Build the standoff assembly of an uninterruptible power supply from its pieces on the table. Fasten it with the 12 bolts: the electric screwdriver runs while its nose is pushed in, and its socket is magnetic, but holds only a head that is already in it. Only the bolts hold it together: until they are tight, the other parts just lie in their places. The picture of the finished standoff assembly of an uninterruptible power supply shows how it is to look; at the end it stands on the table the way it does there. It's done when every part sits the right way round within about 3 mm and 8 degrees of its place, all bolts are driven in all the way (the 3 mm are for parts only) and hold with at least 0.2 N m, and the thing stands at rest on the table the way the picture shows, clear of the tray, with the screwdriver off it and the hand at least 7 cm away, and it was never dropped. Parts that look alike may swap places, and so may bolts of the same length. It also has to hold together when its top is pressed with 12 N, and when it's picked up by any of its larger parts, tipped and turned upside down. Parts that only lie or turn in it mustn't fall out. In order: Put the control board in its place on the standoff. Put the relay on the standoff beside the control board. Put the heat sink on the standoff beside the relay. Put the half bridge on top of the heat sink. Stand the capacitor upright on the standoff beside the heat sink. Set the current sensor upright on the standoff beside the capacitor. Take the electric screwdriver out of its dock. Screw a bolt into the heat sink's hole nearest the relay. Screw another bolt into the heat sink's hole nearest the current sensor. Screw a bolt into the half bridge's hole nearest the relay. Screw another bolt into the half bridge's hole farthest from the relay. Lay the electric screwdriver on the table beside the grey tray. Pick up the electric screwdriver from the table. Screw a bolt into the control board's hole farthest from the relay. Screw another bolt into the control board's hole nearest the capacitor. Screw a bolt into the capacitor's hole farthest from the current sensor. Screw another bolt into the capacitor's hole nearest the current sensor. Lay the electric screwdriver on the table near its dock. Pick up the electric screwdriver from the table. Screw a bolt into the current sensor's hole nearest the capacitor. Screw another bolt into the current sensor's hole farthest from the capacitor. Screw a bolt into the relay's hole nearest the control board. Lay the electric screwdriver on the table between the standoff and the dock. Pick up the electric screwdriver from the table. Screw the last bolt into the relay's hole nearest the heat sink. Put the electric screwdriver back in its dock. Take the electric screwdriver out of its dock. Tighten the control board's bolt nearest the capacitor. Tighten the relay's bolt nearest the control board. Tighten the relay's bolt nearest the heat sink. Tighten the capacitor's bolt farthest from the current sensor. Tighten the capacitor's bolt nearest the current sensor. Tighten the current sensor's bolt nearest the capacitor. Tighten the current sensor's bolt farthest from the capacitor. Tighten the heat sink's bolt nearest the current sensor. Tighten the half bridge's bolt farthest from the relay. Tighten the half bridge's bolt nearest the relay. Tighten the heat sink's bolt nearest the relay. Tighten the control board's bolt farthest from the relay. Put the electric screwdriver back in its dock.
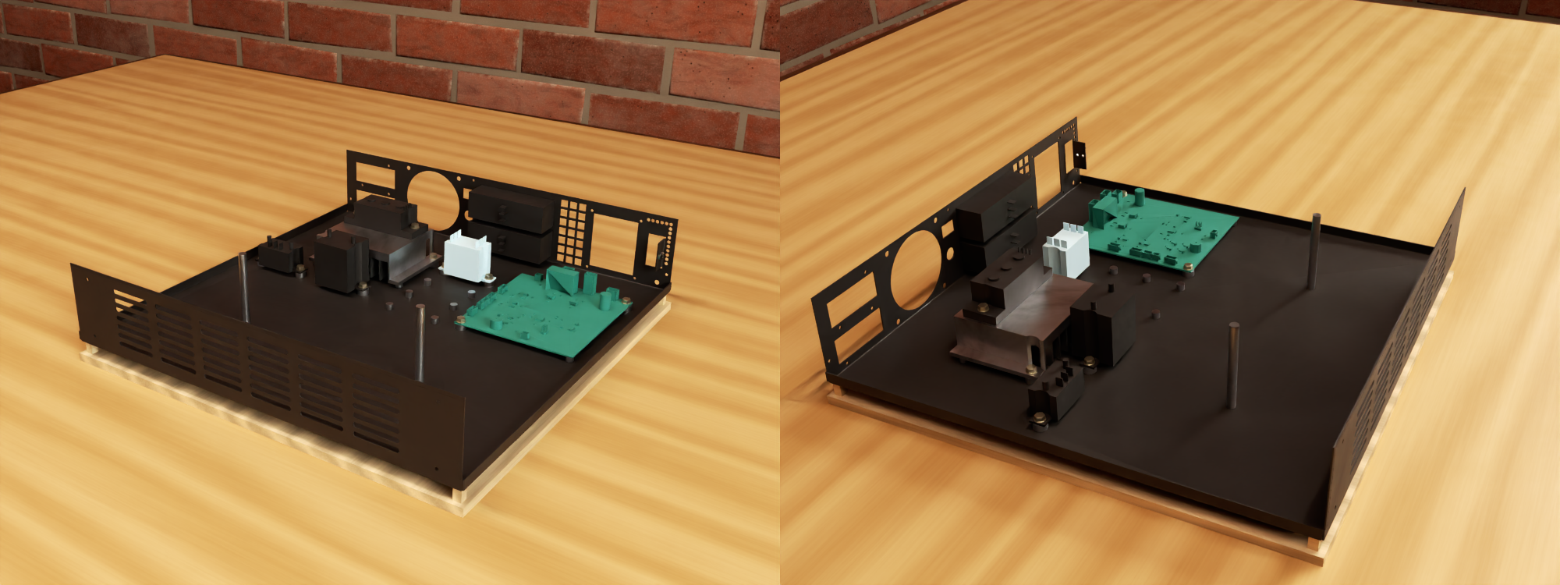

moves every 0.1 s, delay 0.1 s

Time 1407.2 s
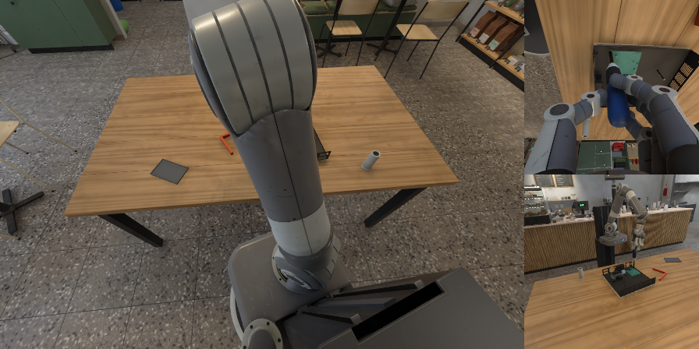C557 R505645395528595514481492598025t500483675i530505673m500531680r470506674e499530302 E478557

hold
hold
R501503500
hold
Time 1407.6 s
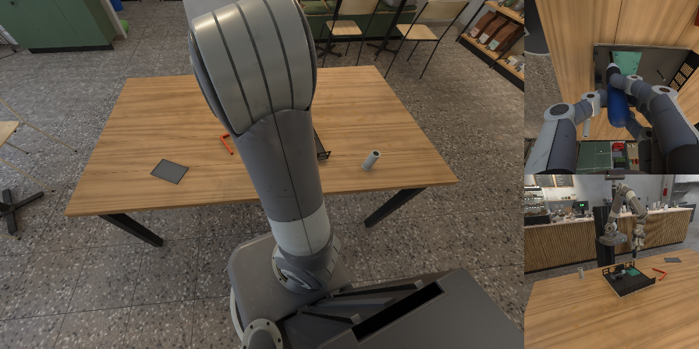C557 R505645395528595514481492598025t500483675i530505673m500531680r470506674e498530302 E478557

hold
hold
R501503500
hold
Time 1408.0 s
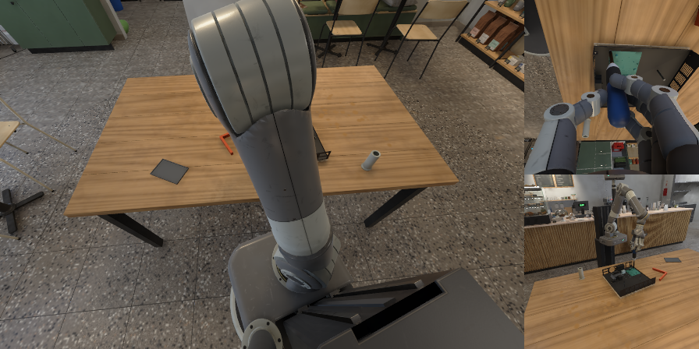C557 R505645395528595514481492598025t500483675i530505673m500531680r470506674e498530302 E478557

hold
hold
hold
R501503500
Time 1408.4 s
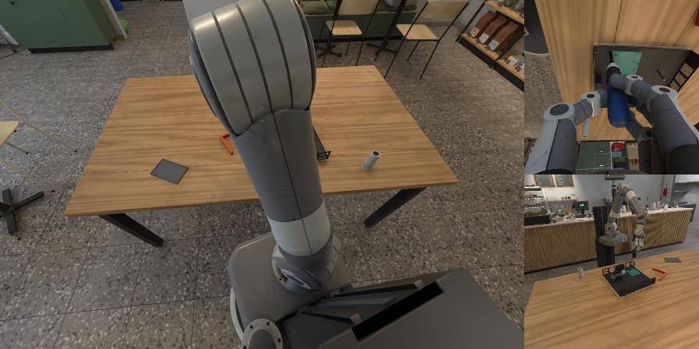C557 R505645395528595514481492598025t500483675i530505673m500531680r470506674e498530302 E478557

hold
hold
hold
hold
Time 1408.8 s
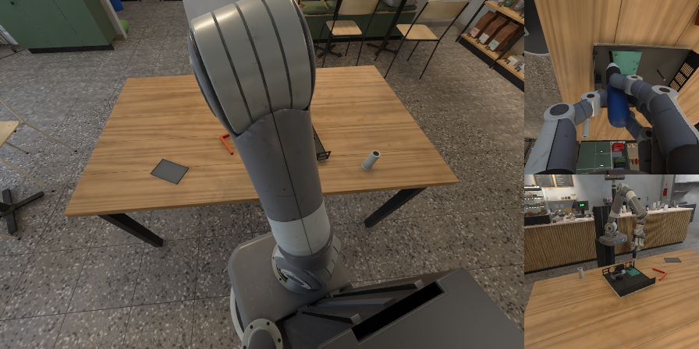C557 R505645395528595514481492598025t500483675i530505673m500531680r470506674e498531302 E478557

hold
hold
hold
hold
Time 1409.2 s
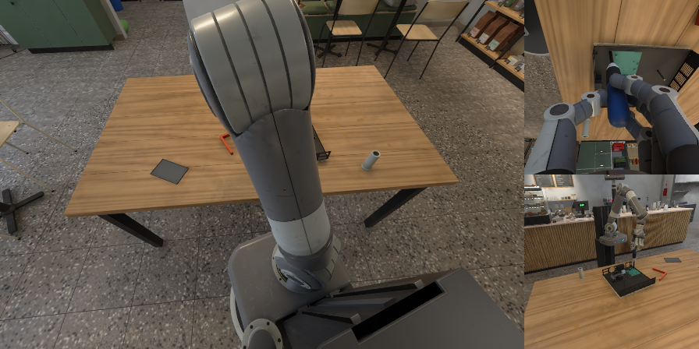C557 R505645395528595514481492598025t500483675i530505673m500531680r470506674e498531302 E478557

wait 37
R500503500
hold
Rt500519492
hold
hold
hold
hold
R501502500
R501501500
R501499499
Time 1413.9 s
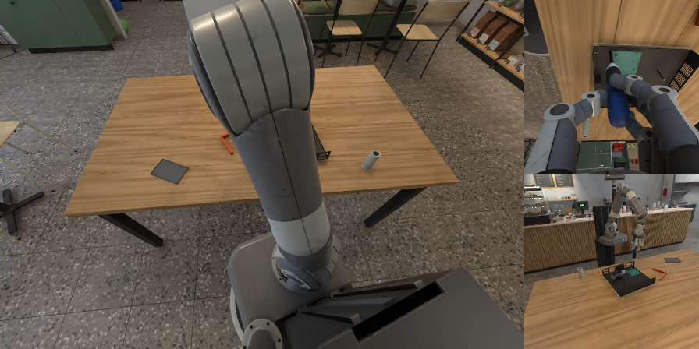C557 R505645395528595514481492598025t500483675i530505673m500531680r470506674e498531302 E478557

R500496499
R500491500
R501484501
R501476500
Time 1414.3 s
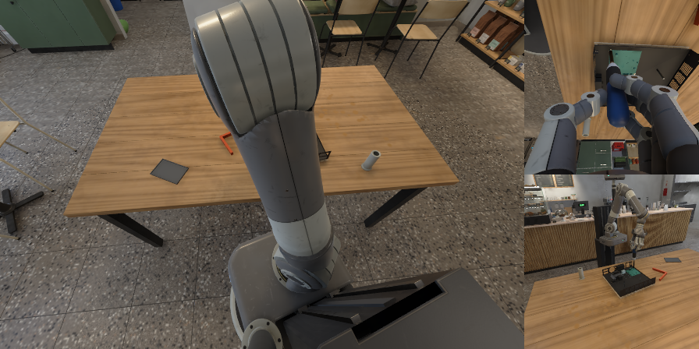C557 R505641395529595513481492598025t500482676i530505673m500531680r470506674e500530300 E478557

R501471499
R507471500500501500500
R516473502
R528479505500502500500
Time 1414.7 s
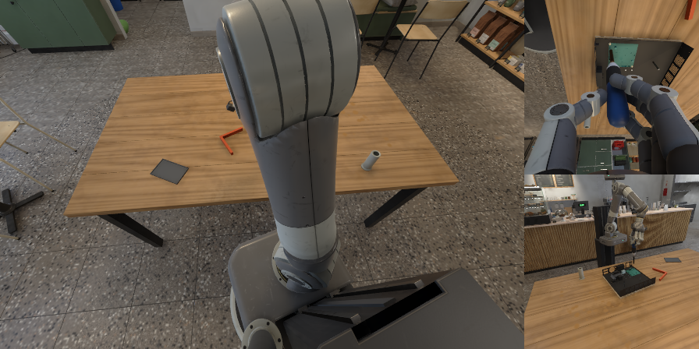C557 R509629395528595513481492598025t500482676i530505673m500531680r470506674e507527297 E478557

R538485508500503500500
R545490510500504500500
R548492509500504500500
R551493508500504500500
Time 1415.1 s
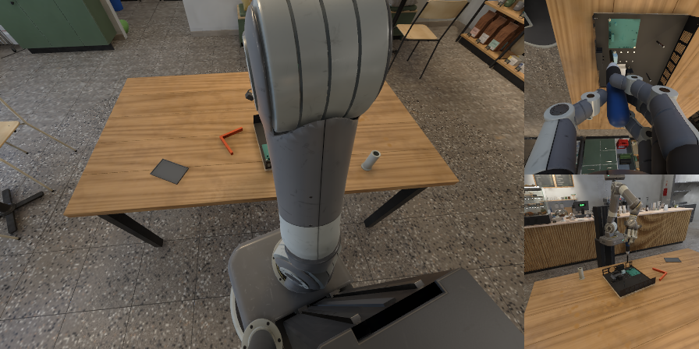C557 R525625399528595512486492599025t500482676i530505673m500531680r470506674e510527297 E478557

R552494507500504500500e501502509
R553494504500505499500
R552492500501504499500
R552492498501504500500
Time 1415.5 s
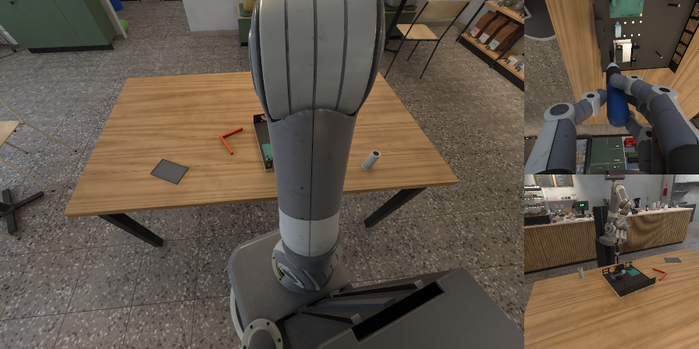C557 R551622400529595510493492599025t500482676i530505673m500531680r470506674e513527301 E478557

R552493496501504500500
R550494495500504500500
R550493494500504500500
R551492493501504499500
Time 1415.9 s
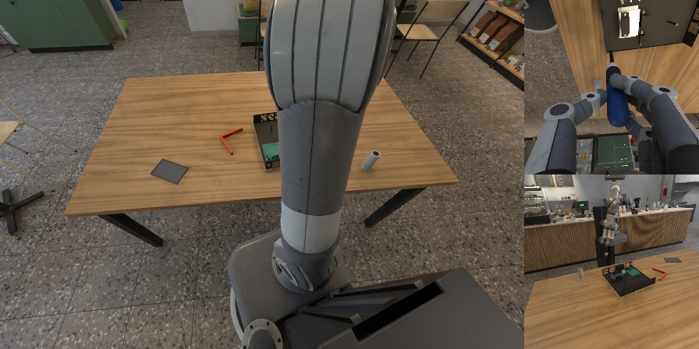C557 R574619398529595508499492600025t500482676i530505673m500531680r470506674e516528305 E478557

R551493492501504499500
R550492490500504499500
R550493490500504500500
R551493490501504500500
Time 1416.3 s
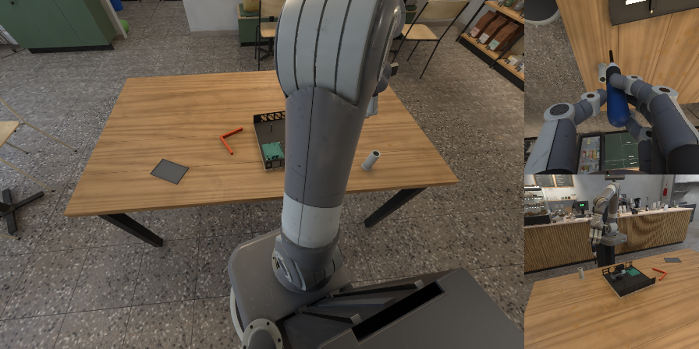C557 R593617395530595506505492600025t500482676i530505673m500531680r470506674e519529309 E478557

R552494489501503499500
R548496489500503499500
R541499490500503499500e510508518
R530502493501502499500
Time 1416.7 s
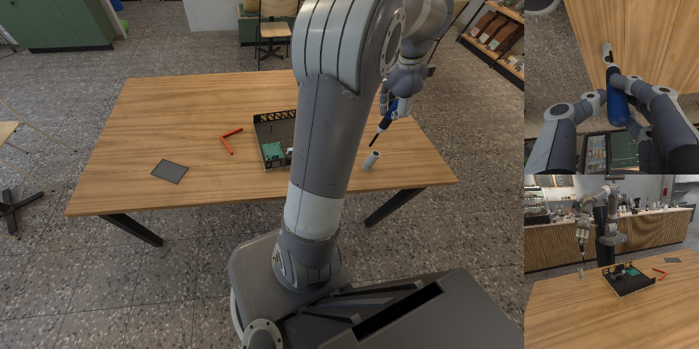C557 R615615390530595505510492599025t500482676i530505673m500531680r470506674e524532317 E478557

R521503495501502499500
R511503497
R504505499
hold
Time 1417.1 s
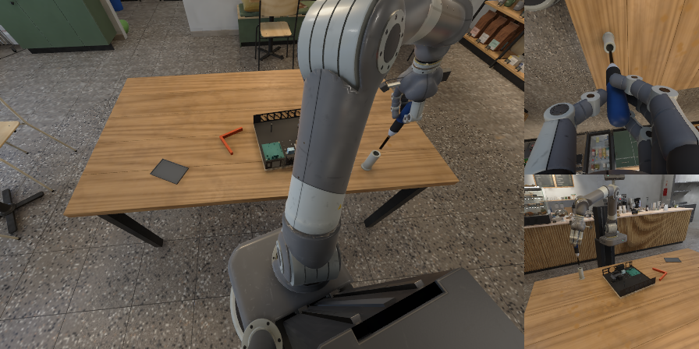C557 R623618388531595505512491599025t500482676i530505673m500531680r470506674e527534322 E478557

hold
hold
hold
hold
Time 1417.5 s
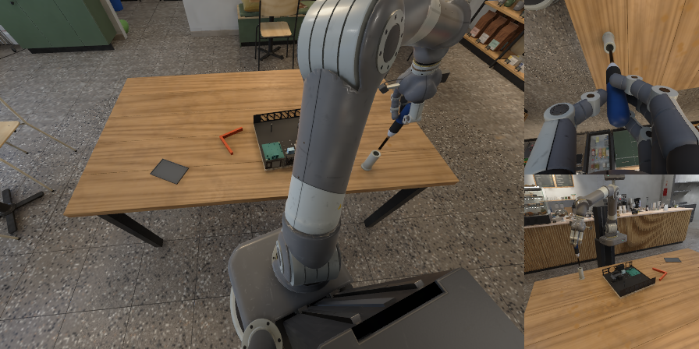C557 R623618388531595505512491599025t500482676i530505673m500531680r470506674e527534322 E478557

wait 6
Rt500520491
hold
hold
hold
R500501500
R500504500500499500500
R500508500499498500500
R500512500
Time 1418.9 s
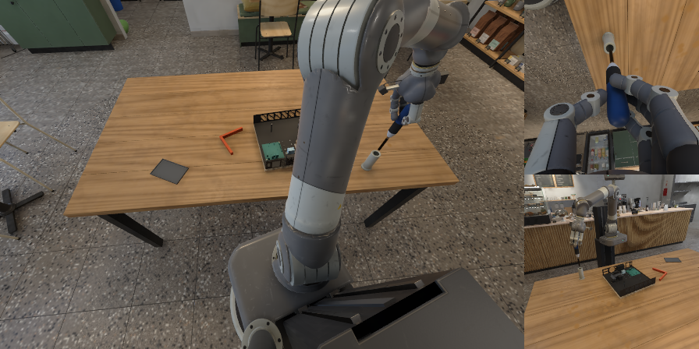C557 R623619388531595505511491599025t500482676i530505673m500531680r470506674e527534322 E478557

R499517500500499500500
R499519499
R499522499
R500525500
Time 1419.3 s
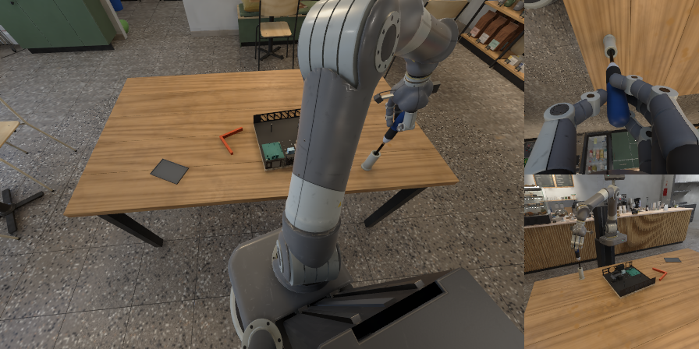C557 R623627388531595505510492599025t500482676i530505673m500531680r470506674e528535325 E478557

R500527501
R500527501
R500525500
R499520500
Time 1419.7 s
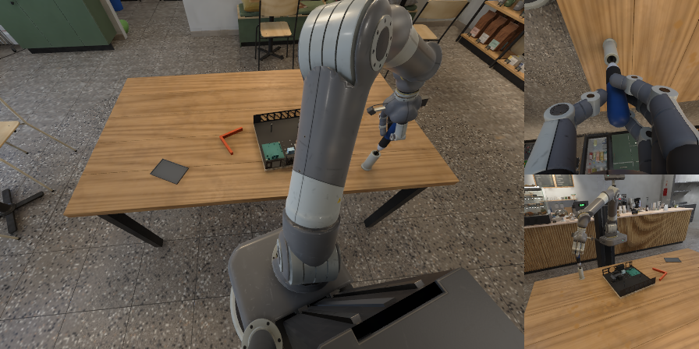C557 R623641389531595505510492599025t500482676i530505673m500531680r470506674e529539330 E478557

R499515499
R499509499
R499506499
R499505499
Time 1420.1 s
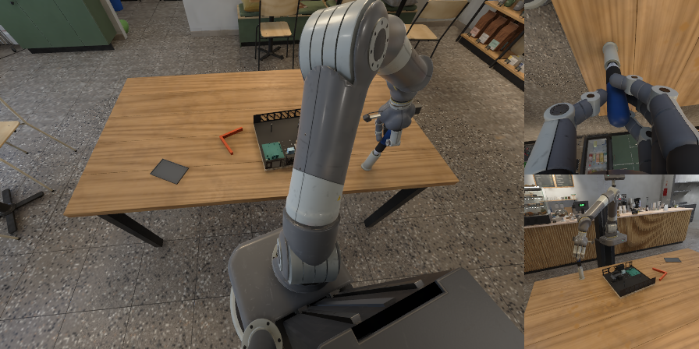C557 R623646388531595505510492599025t500482676i530505673m500531680r470506674e530540332 E478557

R499504500
R499502500
hold
R500499500
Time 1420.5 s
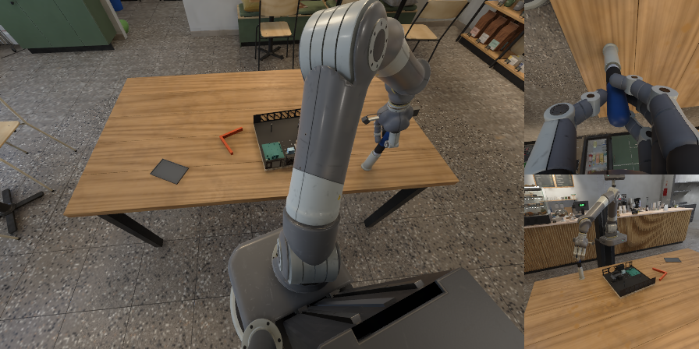C557 R623648388531595505510492599025t500482676i530505673m500531680r470506674e530540332 E478557

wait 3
Rt500519492m500468489
Rt500517492i500501501m500469489r500501500
R500500500t500513495m500480494
Rt500504498i500500501m500492498r500501500
Rt500499500i500500499m500501500
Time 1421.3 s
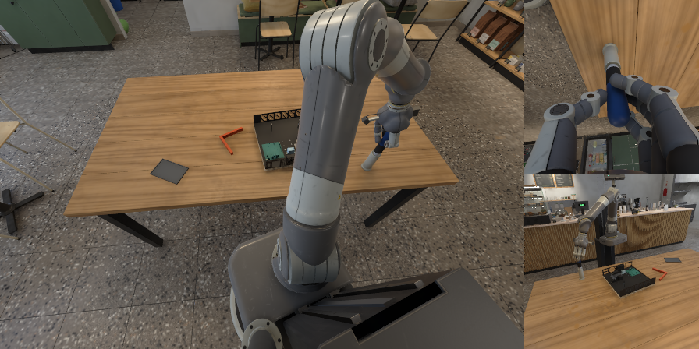C557 R623648388531595505510492599025t500482676i530506674m500531680r470506674e530540333 E478557

Rt500498500i500502499m500502500r500502500
Rt500497500i500503499m500503500r500503500
Rt500496500i500505501m500503500r500505501
Rt500496500i500504501
Rt500496500i500507502m500499499r500508501
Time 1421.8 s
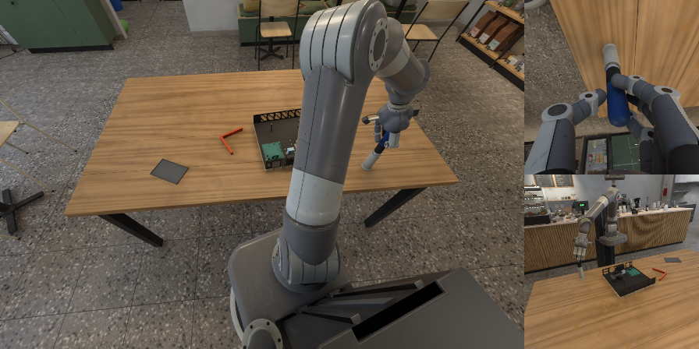C557 R623648388531595505510492599032t500479676i530508673m500535680r470509674e530540333 E478557

Ri500509503m500495499r500509502
Rt500498500i500510504m500492499r500509503
Rt500495500i500512503m500496499r500511503
Rt500490500i500514502m500502499r500513502
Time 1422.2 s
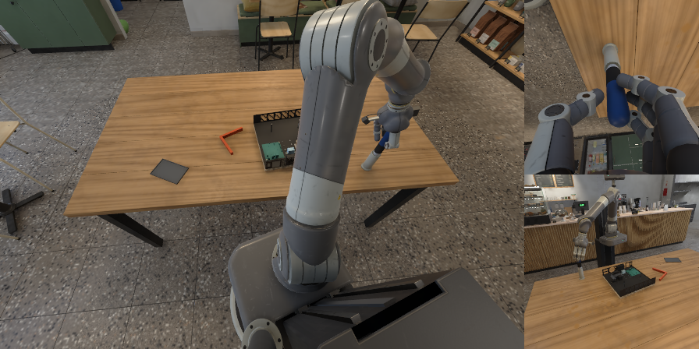C557 R623648388531595505510492599033t500475676i530519677m500531679r470519677e530540333 E478557

Rt500491500r500511501
Ri500507500m500504499
Rm500501500
Rm500498500
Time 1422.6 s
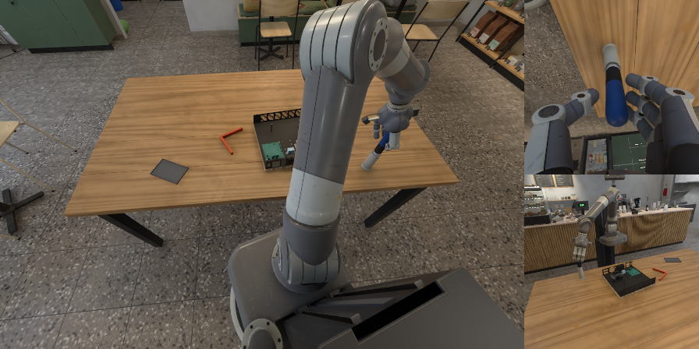C557 R623648388531595505510492599043t500467676i530530678m500534678r470530678e530540333 E478557

Rt500496500i500505500m500502500r500505500
Rt500491500i500509500m500507500r500509500
Ri500509500
hold
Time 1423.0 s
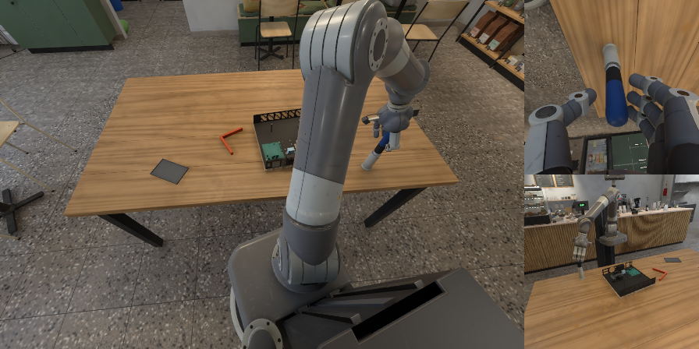C557 R623648388531595505510492599055t500460676i530538678m500539678r470538678e530540333 E478557

hold
Rr500501500
Rt500496500i500504500m500504500r500504500
R500498499t500493500i500507500m500507500r500508500
R500494499t500496500i500503500m500504500r500504500
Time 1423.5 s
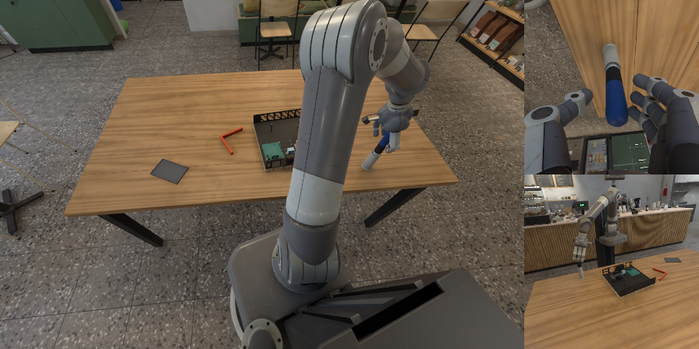C557 R623648388531595505510492599065t500455676i530543678m500543678r470543678e530540332 E478557

R500486500t500494500i500505500m500505500r500506500
R500478501r500503500e495496495
R500469500m500503500
R500461500
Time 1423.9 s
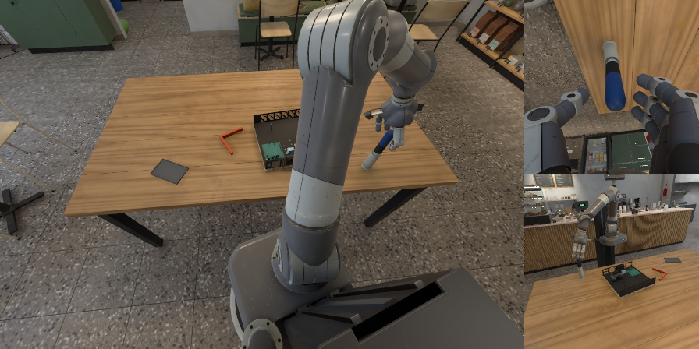C557 R623641388531595505509492599073t500451676i530547678m500547678r470548678e529539330 E478557

R500455500
R500455501
R499463501
R500475500
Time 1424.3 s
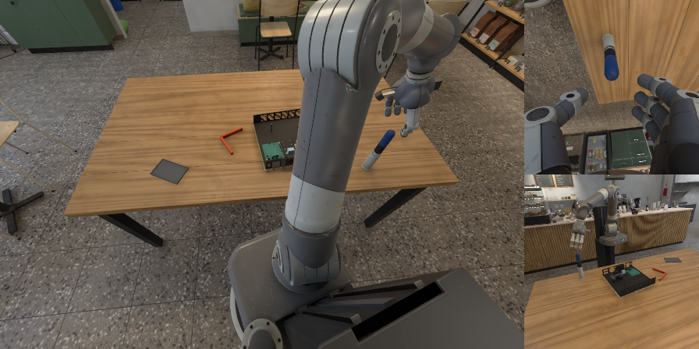C557 R623622389531595505509491599075t500450676i530548678m500548678r470548678e528535324 E478557

R500487500
hold
hold
hold
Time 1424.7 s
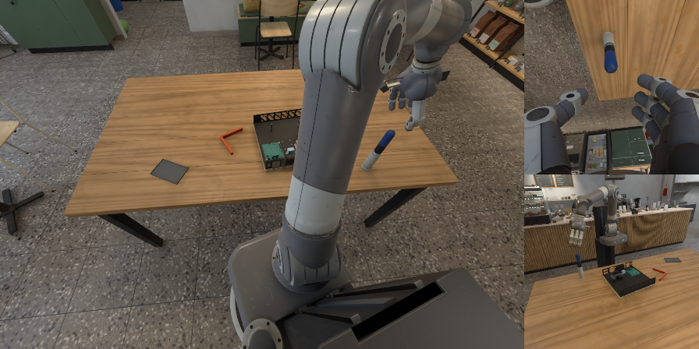C557 R623617389531595505510492599075t500450676i530548678m500548678r470548678e528534322 E478557

hold
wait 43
Re507498494
Re512496490
Re512495490
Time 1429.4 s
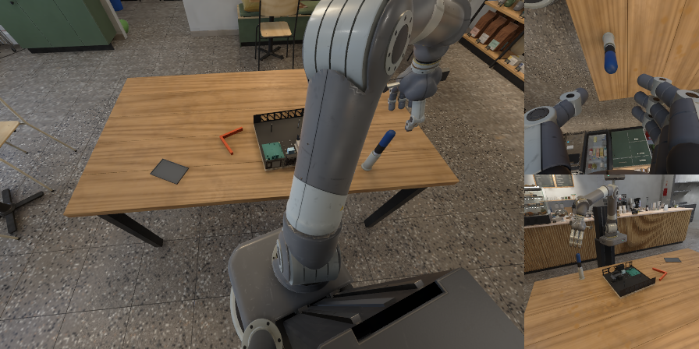C557 R623617389531595505510492599075t500450676i530548678m500548678r470548678e529533321 E478557

Re511496490
Re511497491
Re510497492
Re510497492
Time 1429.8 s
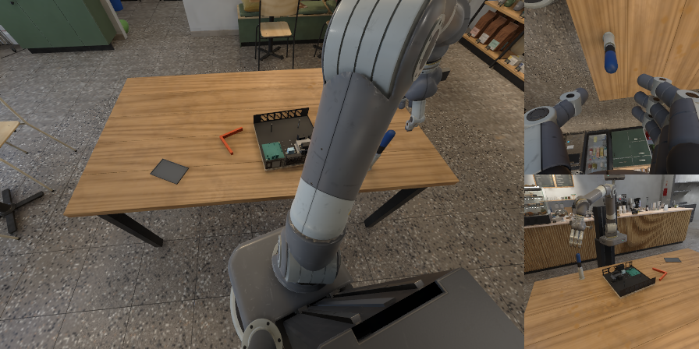C557 R623617389531595505510492599075t500450676i530548678m500548678r470548678e534532316 E478557

Re510498492
Re509499493
Re509499494
R500500500e509499494
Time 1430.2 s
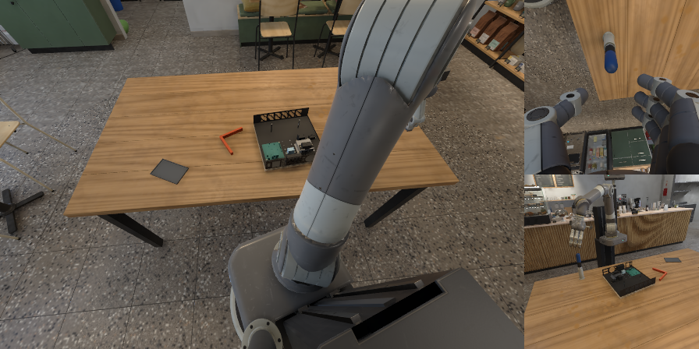C557 R623617389531595505510492599075t500450676i530548678m500548678r470548678e538531313 E478557

Re509499494
hold
hold
hold
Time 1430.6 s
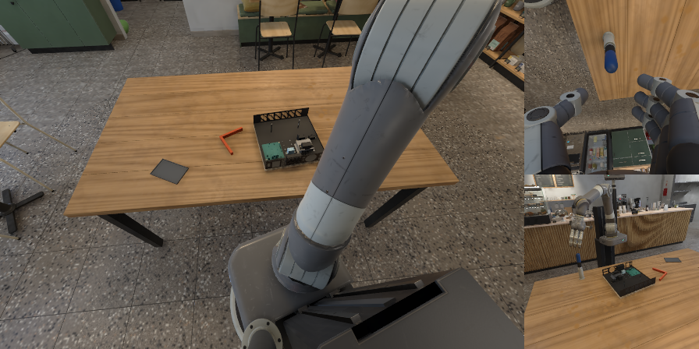C557 R623617389531595505510492599075t500450676i530548678m500548678r470548678e541530311 E478557

hold
hold
hold
hold
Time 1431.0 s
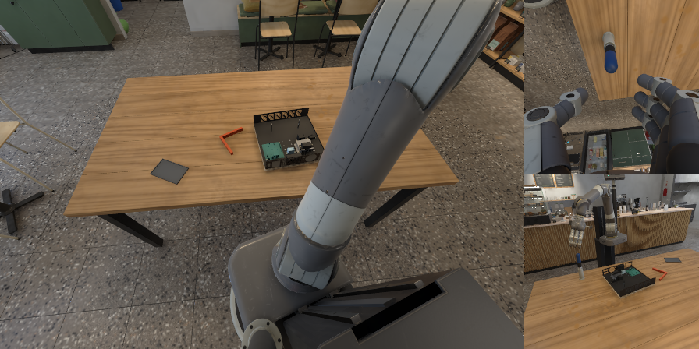C557 R623617389531595505510492599075t500450676i530548678m500548678r470548678e541530311 E478557

hold
hold
hold
hold
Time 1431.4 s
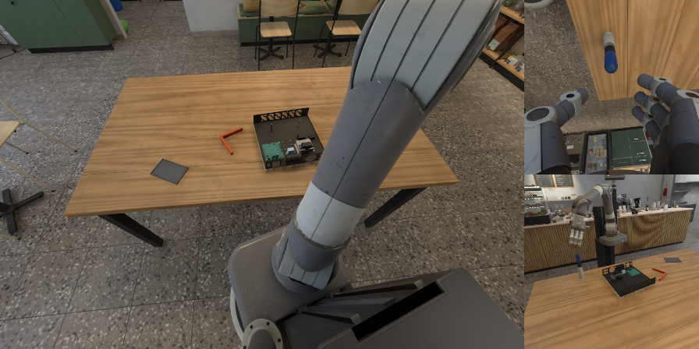C557 R623617389531595505510492599075t500450676i530548678m500548678r470548678e541530311 E478557

done
